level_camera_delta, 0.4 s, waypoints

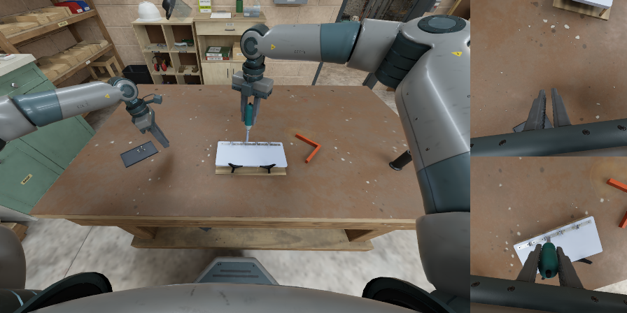R 55 393 516, -1 100 0, 86 1 -51, 32. L -312 515 504, 22 98 0, 33 -7 -94, 13. Base. Camera 577, 0 77 64, 100 0 0

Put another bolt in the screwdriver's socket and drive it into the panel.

R500499500500500500468 L392520512498486523500 B500500500
